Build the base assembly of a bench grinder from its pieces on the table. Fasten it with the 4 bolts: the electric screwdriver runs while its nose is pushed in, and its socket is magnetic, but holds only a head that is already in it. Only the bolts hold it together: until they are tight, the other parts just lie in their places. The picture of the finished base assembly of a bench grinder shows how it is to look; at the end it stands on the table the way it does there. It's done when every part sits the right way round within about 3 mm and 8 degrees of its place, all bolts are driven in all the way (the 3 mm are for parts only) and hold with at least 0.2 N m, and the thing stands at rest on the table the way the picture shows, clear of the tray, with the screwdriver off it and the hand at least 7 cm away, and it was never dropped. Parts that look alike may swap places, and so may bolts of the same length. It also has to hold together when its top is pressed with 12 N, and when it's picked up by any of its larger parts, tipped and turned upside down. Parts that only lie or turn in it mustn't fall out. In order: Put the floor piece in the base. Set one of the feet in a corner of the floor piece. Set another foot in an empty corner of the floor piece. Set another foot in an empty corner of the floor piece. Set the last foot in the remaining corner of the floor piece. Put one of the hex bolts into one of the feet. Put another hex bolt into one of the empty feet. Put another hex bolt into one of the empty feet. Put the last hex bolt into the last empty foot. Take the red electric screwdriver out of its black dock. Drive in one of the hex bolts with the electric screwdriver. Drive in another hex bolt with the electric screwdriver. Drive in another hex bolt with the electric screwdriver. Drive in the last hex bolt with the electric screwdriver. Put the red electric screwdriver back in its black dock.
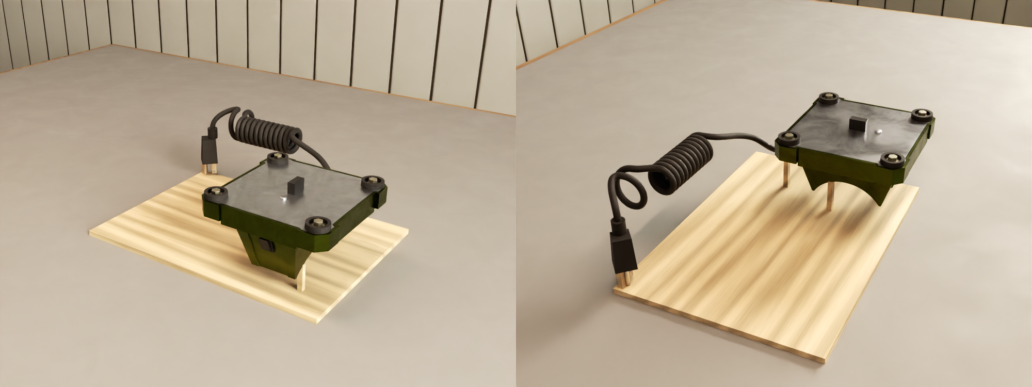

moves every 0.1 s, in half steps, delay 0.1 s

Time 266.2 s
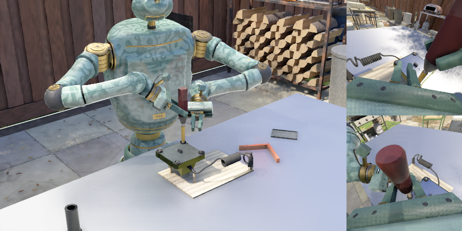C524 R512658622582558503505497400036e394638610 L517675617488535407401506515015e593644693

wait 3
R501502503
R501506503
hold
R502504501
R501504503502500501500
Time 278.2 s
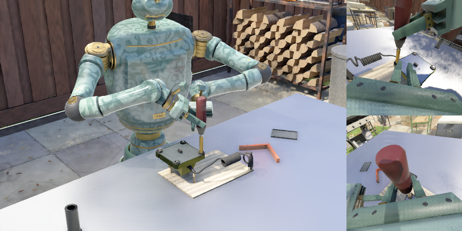C524 R528659600582557492492497400036e412649610 L517675617488535407401506515015e593644693

hold
hold
hold
R497510501
hold
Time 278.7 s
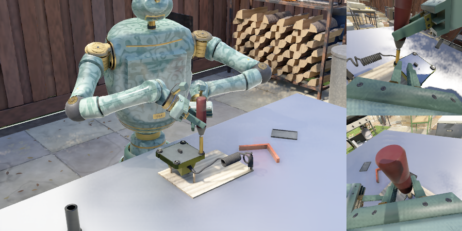C524 R528659600582557492492497400036e412649610 L517675617488535407401506515015e593644693

hold
R500510500
hold
R498510499
hold
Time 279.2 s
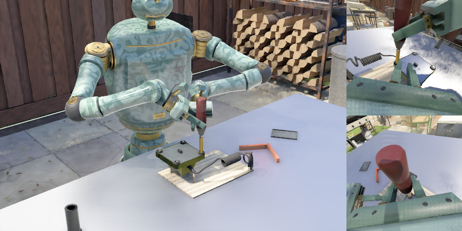C524 R528660600582557492492497400036e412649610 L517675617488535407401506515015e593644693

R498510499
hold
hold
R498510499
R498510499502504501500
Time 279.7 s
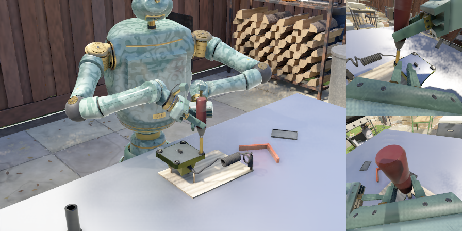C524 R528660600582557493493497400036e412649610 L517675617488535407401506515015e593644693

hold
hold
hold
hold
hold
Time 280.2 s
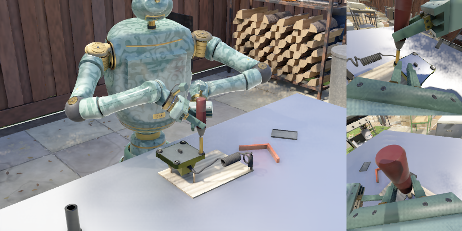C524 R528660600582557492492497400036e412649610 L517675617488535407401506515015e593644693

Re505516506
hold
hold
hold
hold
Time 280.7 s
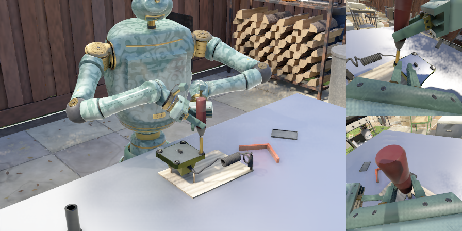C524 R528660600582557492492497400036e412651611 L517675617488535407401506515015e593644693

hold
hold
hold
R497500501
R497490501
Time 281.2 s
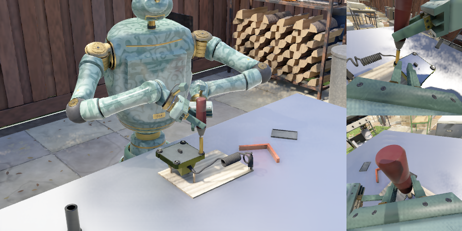C524 R528659600582557492492497400036e412651611 L517675617488535407401506515015e593644693

R497480501
R493474500
R476468500
R458476498
R439486494
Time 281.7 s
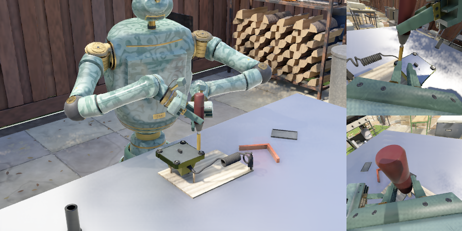C524 R523654599581558492492498400036e409648610 L517675617488535407401506515015e593644693

R422494493
R408496493
R404496492
R412496493
R429498495
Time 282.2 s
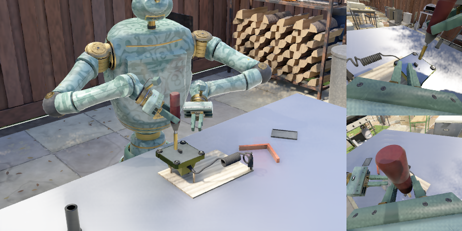C524 R500654597581558492492498400036e387645616 L517675617488535407401506515015e593644693

R445500499
R459502503
R474504509
R488504511
hold
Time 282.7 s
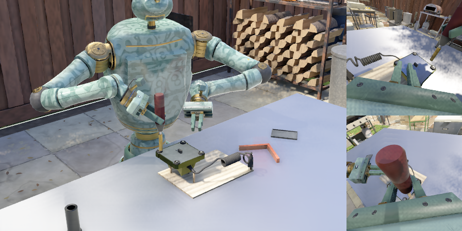C524 R491655598581558492492498400036e377643621 L517675617488535407401506515015e593644693

hold
R499498502
hold
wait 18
R502498508498500503500
R503498517495500507500
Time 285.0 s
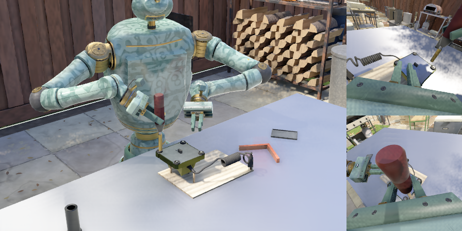C524 R491655599580559492492497400036e377643621 L517675617488535407401506515015e593644693

R505500528493500510500
R506502533494500513500
R506506531495500511500
R505508521495500507500
R504508512497500505500
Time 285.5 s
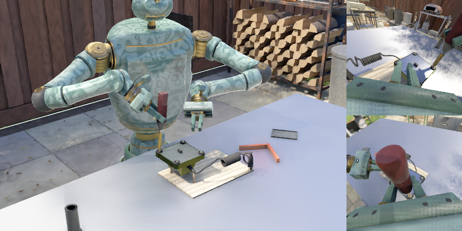C524 R492657606575565488492491401036e380642619 L517675617488535407401506515015e593644693

R504508508497500505500
R507510507498500506500
R512510508498500506500
R512508508498500506500
R510508507498500506500
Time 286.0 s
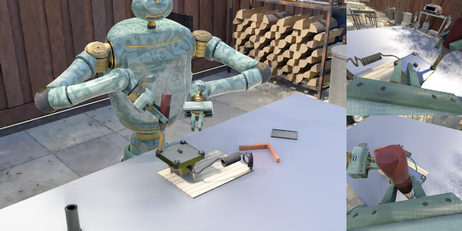C524 R495659607571569486493488401036e384642616 L517675617488535407401506515015e593644693

R505506503
hold
R497502501505500493500
R491500496507500490500
R484498491509500487500
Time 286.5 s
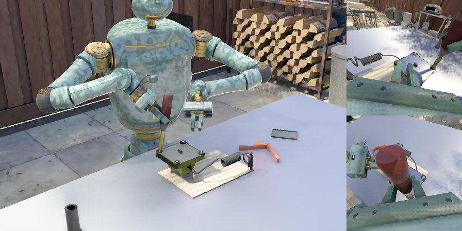C524 R494659607572568486493488401036e384643617 L517675617488535407401506515015e593644693

R479496488511500481500
R476498489511500481500
R478498490510500482500
R487500494507500490500
hold
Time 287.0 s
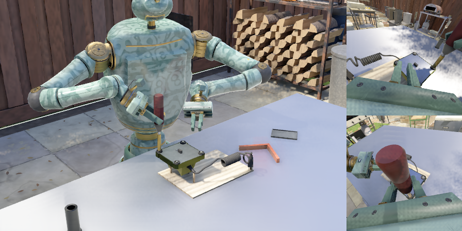C524 R489658604581558492492497400036e374644623 L517675617488535407401506515015e593644693

hold
hold
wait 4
R499506502
R500508500
hold
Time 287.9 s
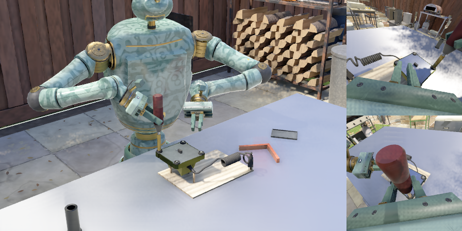C524 R489658605581558492492497400036e374644623 L517675617488535407401506515015e593644693

R499506502
hold
R499508502
R498508499
hold
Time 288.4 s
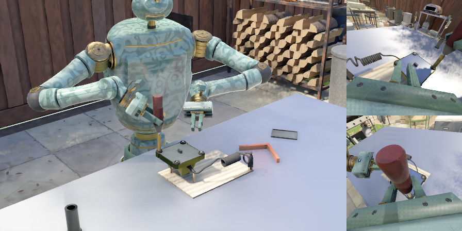C524 R489659605581558492492497400036e374644624 L517675617488535407401506515015e593644693

hold
R501508498
R502508501
hold
R499506502
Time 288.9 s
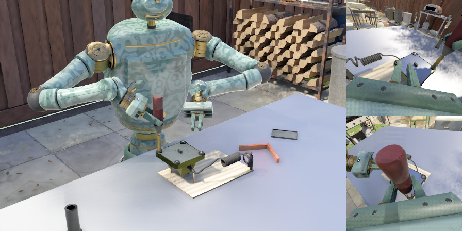C524 R489659604581558492492497400036e374644624 L517675617488535407401506515015e593644693

R500508500
R500508500
hold
hold
R500508500
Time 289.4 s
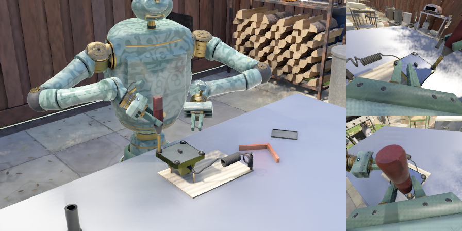C524 R489659604581558492492497400036e374645624 L517675617488535407401506515015e593644693

hold
hold
R500508500
hold
hold
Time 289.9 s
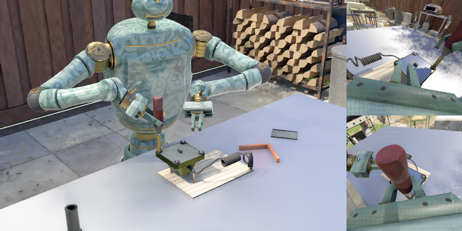C524 R489660604581558492492497400036e374645624 L517675617488535407401506515015e593644693

R500508500
hold
hold
hold
R499508502
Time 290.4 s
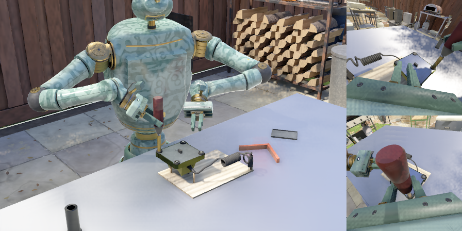C524 R489660604581558492492497400036e374645624 L517675617488535407401506515015e593644693

hold
hold
hold
Re509538508
hold
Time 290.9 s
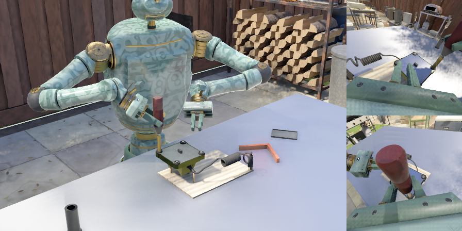C524 R489660605581558492492497400036e375647624 L517675617488535407401506515015e593644693

hold
hold
R500508500
hold
hold
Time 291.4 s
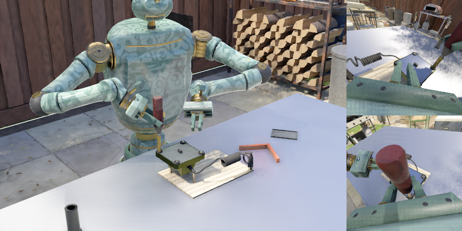C524 R489660604581558492492497400036e375649625 L517675617488535407401506515015e593644693

hold
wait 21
R500502500
R499492502
R499480502
R499474502
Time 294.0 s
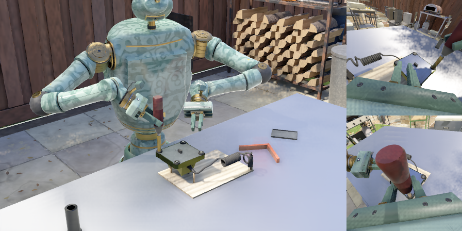C524 R489659604581558492492497400036e376649624 L517675617488535407401506515015e593644693

R491468492500504500500
R481476478500510500500
R469488457501516503500
R459498440501522506500
R449500426503528507500
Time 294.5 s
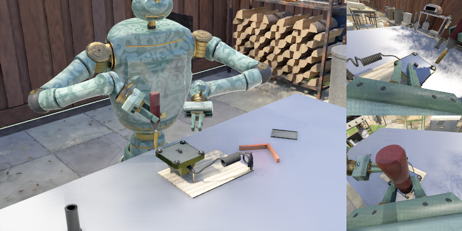C524 R485654598579560486483498401036e373644625 L517675617488535407401506515015e593644693

R438502414503532507500
R433502408501534506500
R431502409499536504500
R431500409501536503500
R431498409501536503500
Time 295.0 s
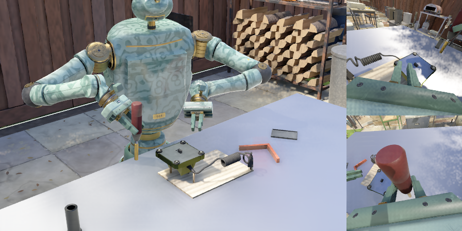C524 R468655574568564464455499411036e367640628 L517675617488535407401506515015e593644693

R431498409499536502500
R430498411499536502500
R429498410497538501500
R430498408496538499500
R430496408496536499500
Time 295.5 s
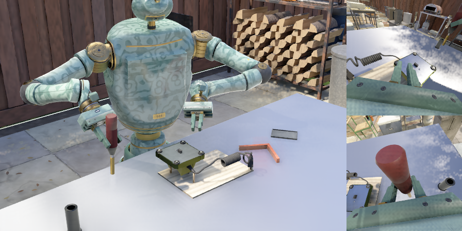C524 R449656549552564444428498431036e367639627 L517675617488535407401506515015e593644693

R431496409494536498500
R431496414494536498500
R433496417492534497500
R441494428492530497500
R453496441494524498500
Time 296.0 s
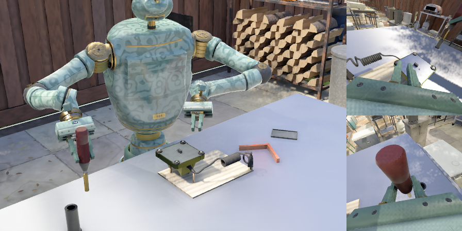C524 R429656523531561427409497459036e373641624 L517675617488535407401506515015e593644693

R466496455494520498500
R475502466494514498500
R484506481496508499500
R493508493
R498504499
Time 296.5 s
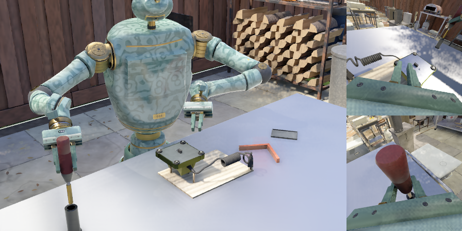C524 R423658515523558422405497469036e376643622 L517675617488535407401506515015e593644693

hold
hold
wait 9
R501500503
R499508504
R499518504
